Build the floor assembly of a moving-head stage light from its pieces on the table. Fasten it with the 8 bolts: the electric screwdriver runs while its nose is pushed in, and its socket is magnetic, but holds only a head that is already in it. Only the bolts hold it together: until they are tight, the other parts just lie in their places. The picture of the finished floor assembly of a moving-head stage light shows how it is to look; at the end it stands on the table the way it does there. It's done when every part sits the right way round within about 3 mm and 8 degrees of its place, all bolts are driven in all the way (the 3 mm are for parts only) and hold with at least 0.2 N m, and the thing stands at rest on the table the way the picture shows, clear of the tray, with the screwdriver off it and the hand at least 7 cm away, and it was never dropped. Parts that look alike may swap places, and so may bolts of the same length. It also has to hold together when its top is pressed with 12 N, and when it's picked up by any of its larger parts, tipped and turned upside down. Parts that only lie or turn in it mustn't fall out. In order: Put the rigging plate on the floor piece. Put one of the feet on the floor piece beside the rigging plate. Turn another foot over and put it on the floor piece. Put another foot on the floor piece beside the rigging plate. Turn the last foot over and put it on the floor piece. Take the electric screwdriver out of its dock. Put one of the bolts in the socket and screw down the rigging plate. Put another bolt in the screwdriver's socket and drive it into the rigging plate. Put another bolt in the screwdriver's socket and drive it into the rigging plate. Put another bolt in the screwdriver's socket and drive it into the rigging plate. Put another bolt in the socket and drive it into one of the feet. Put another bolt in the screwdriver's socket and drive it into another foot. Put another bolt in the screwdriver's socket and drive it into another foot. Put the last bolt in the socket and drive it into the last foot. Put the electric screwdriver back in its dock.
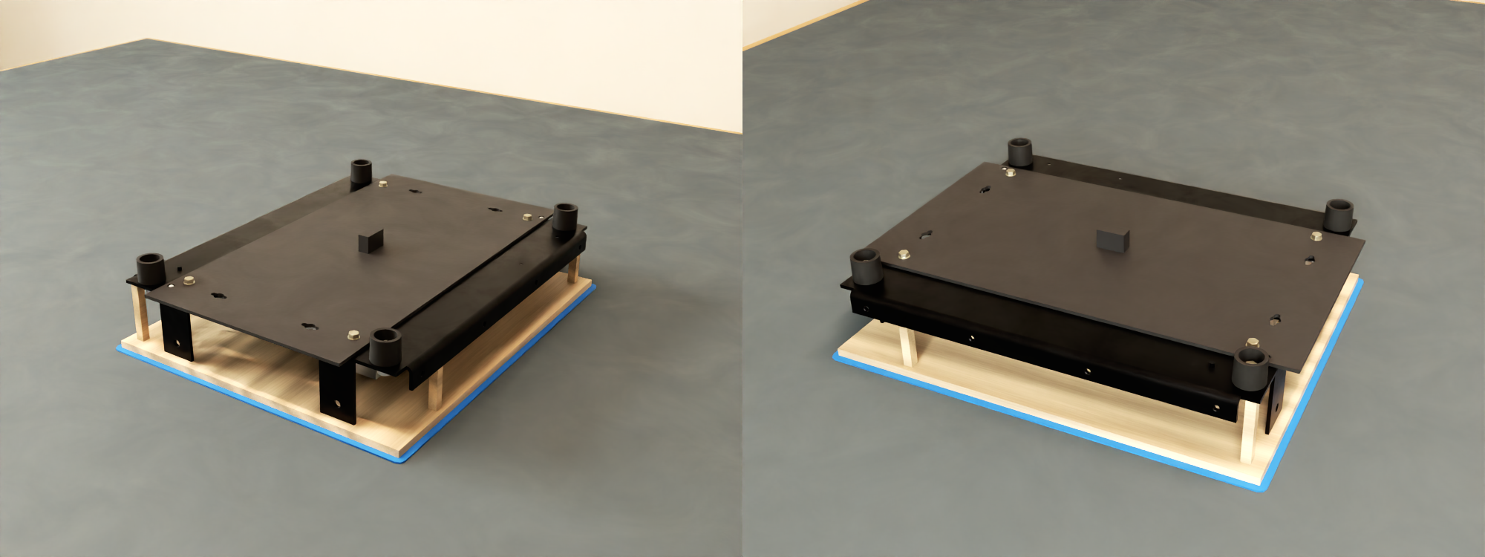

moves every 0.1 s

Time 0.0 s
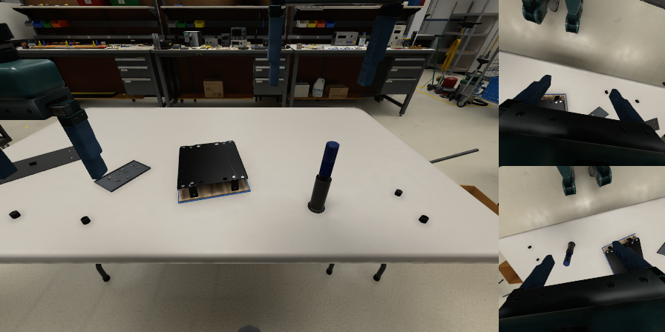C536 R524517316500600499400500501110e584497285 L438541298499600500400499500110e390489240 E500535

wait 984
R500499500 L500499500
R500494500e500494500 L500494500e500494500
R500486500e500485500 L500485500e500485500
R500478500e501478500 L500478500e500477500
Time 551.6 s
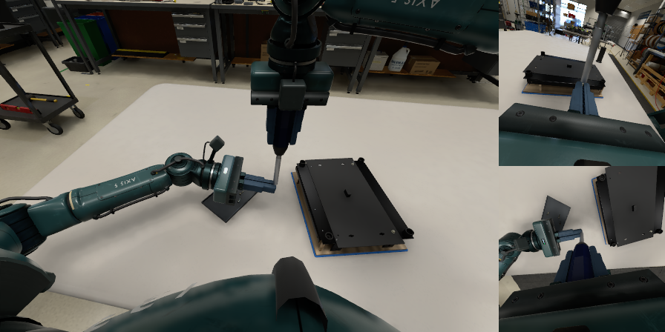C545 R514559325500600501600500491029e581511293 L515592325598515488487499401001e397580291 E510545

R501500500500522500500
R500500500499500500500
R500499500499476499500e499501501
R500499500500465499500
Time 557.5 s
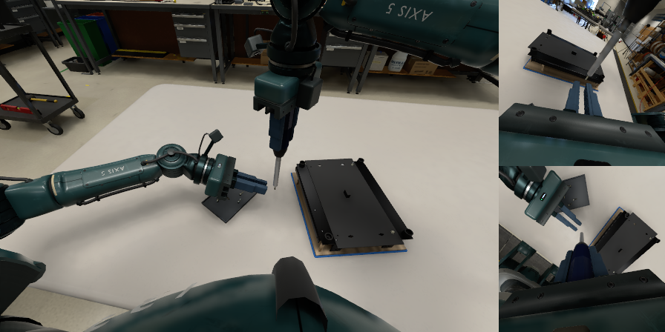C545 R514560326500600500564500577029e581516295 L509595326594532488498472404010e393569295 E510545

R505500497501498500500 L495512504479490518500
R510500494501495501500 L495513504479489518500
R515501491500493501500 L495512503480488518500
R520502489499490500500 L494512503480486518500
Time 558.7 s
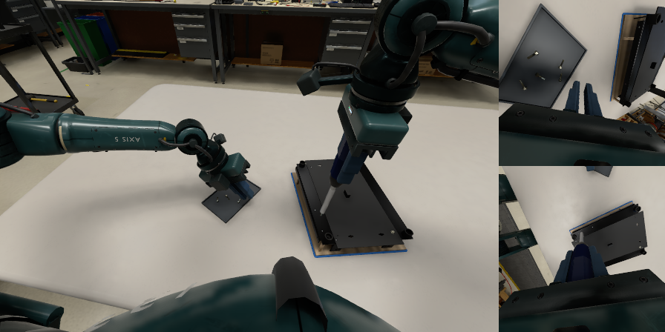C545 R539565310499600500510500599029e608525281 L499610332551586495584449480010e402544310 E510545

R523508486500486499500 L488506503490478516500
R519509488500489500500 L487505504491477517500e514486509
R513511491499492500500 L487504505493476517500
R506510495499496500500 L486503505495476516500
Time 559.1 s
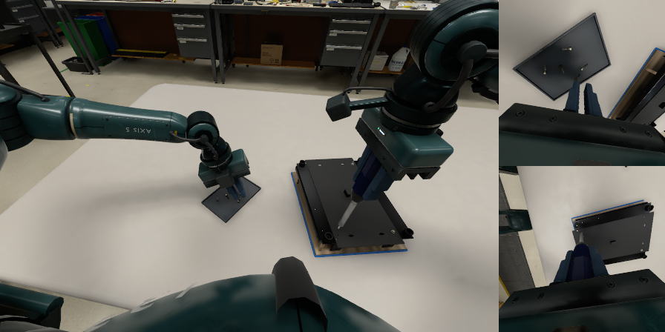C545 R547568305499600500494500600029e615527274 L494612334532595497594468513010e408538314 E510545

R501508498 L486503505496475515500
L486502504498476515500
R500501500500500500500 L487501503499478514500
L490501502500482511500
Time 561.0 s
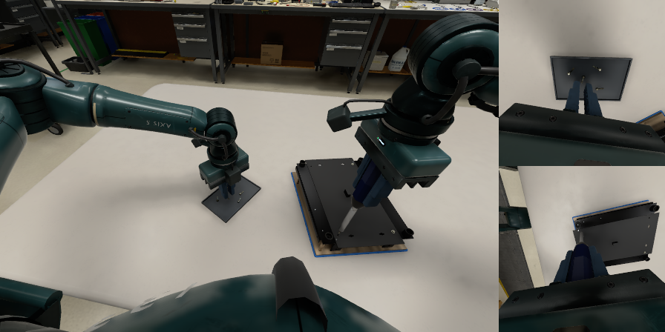C545 R548571304499600499492501600029e616529274 L485614336500600501579499562010e416533317 E510545

hold
hold
hold
hold
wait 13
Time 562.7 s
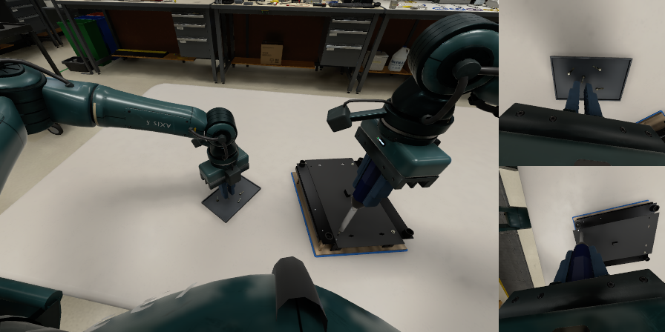C545 R548571304499600499492501600029e616529274 L485614336500600501579499562010e416533317 E510545

hold
hold
hold
hold
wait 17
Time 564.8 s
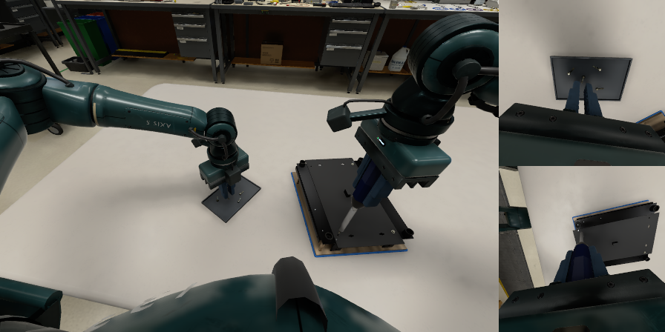C545 R548571304499600499492501600029e616529274 L485614336500600501579499562010e416533317 E510545

hold
hold
hold
hold
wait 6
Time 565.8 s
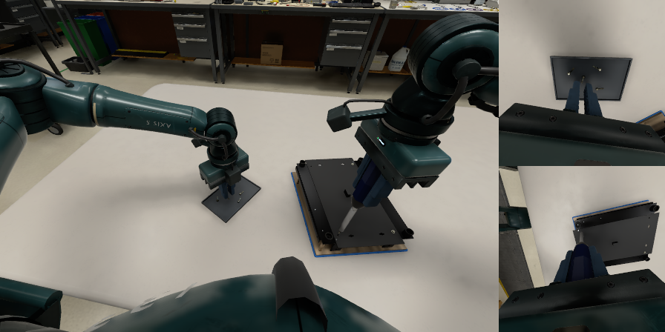C545 R548571304499600499492501600029e616529274 L485614336500600501579499562010e416533317 E510545

hold
hold
hold
hold
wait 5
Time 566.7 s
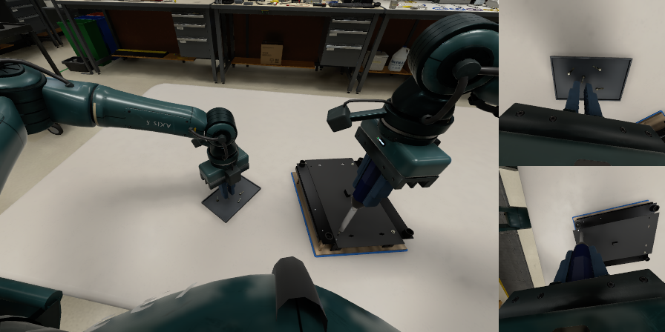C545 R548571304499600499492501600029e616529274 L485614336500600501579499562010e416533317 E510545

hold
hold
hold
hold
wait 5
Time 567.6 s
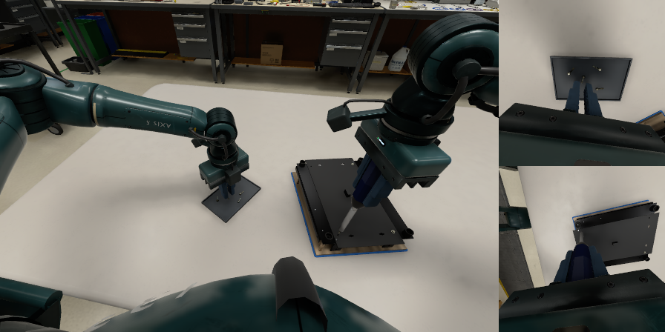C545 R548571304499600499492501600029e616529274 L485614336500600501579499562010e416533317 E510545

hold
hold
hold
hold
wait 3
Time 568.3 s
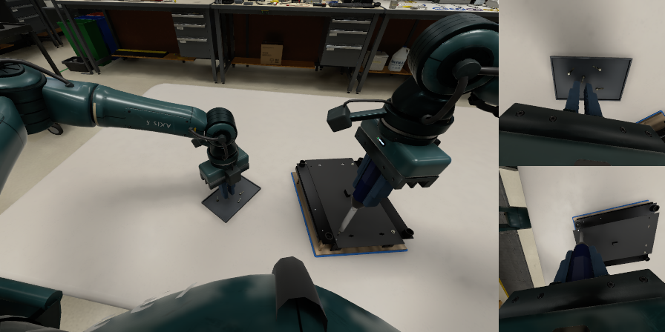C545 R548571304499600499492501600029e616529274 L485614336500600501579499562010e416533317 E510545

R500500500
R500502499
R500503499
R500503499
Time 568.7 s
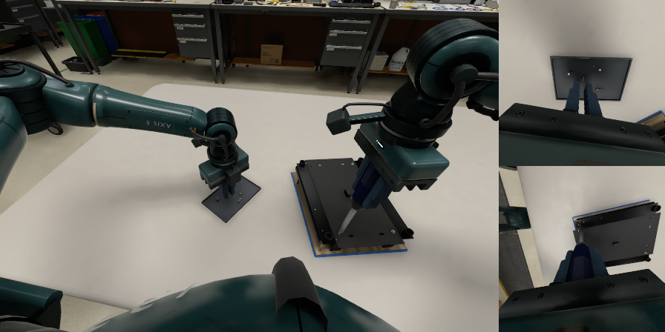C545 R548572304499600499492501600029e616529274 L485614336500600501579499562010e416533317 E510545

R500502500
R499501500
R499500500
R500500499
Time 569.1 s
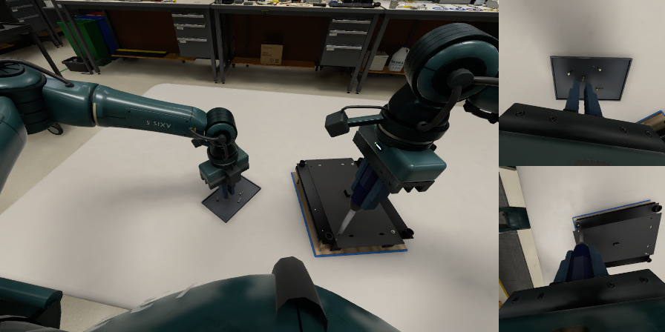C545 R548573304500600499492501600029e616530274 L485614336500600501579499562010e416533317 E510545

R500500499
R501500500
R501501500
R500501501
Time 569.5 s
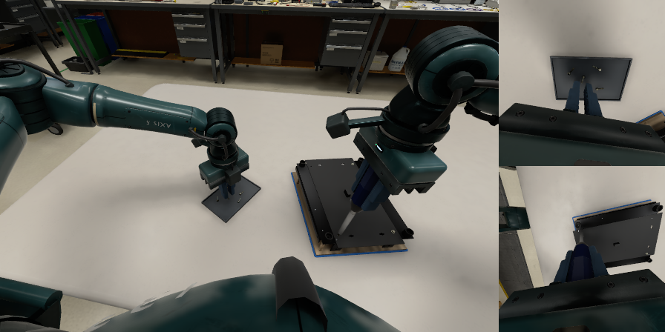C545 R548574304499600499492501600029e616530274 L485614336500600501579499562010e416533317 E510545

hold
R499500500
R499500500
hold
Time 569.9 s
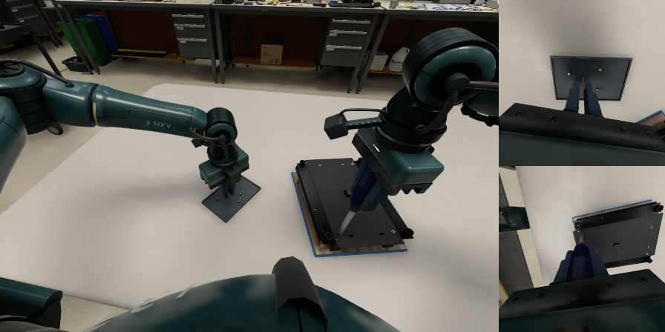C545 R548574304500600499492501600029e616530274 L485614336500600501579499562010e416533317 E510545

R500500500
hold
R500500500
R500500500
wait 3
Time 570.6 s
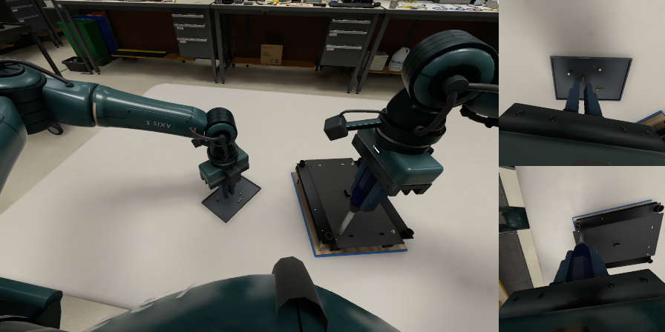C545 R548574304500600499492501600029e616530274 L485614336500600501579499562010e416533317 E510545

Re497529506
Le501497500
Re499510502
Le501496501
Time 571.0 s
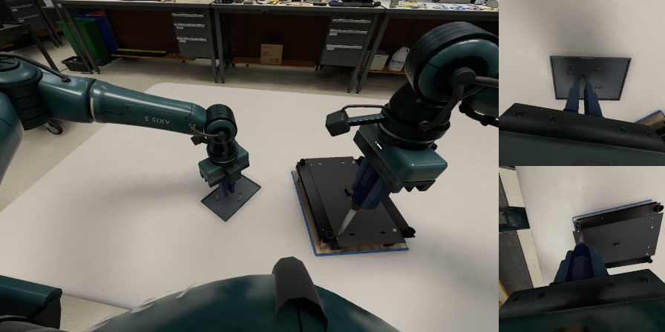C545 R549572308499600499491501600029e617534280 L486611340500600501579499562010e417530321 E510545

Re500502500
Le500498500
hold
hold
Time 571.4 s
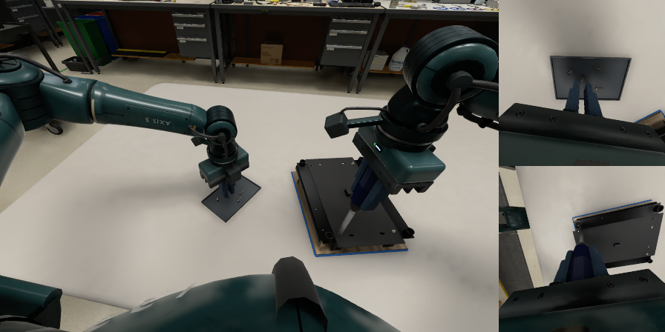C545 R548574304500600499492501600029e615536275 L485613336500600501579499562010e416532317 E510545

hold
hold
hold
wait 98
R500501500
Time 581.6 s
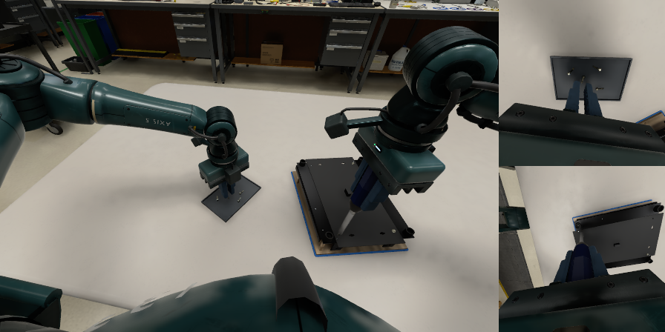C545 R548574304500600499492501600029e615536275 L485613336500600501579499562010e416532317 E510545

R500503500
R500505500
R500505500
R500505500
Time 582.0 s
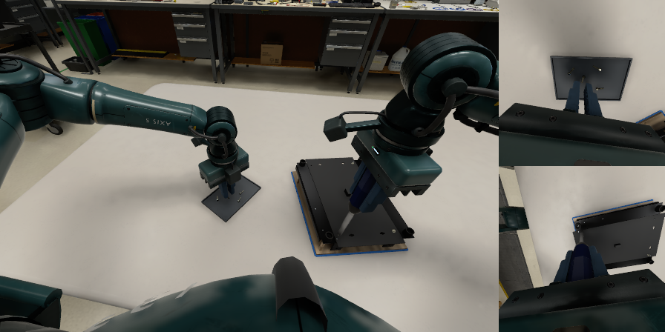C545 R548575304500600499492501600029e615537276 L485613336500600501579499562010e416532317 E510545

hold
hold
hold
Re499510501
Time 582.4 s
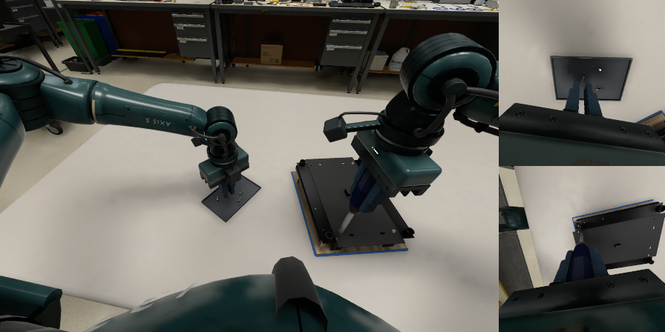C545 R548575304500600499492501600029e615537275 L485613336500600501579499562010e416532317 E510545

R500505500 Le500499500
Re500505500 L500500500
L501504500
L501511499
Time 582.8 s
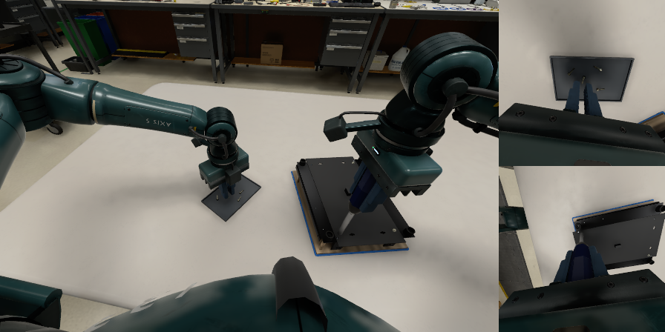C545 R549573308500600499491501600029e617537281 L486612340500600501579499562010e418531321 E510545

L501510500
R500504500 L501509499
R500505500 L500508500
L500507501
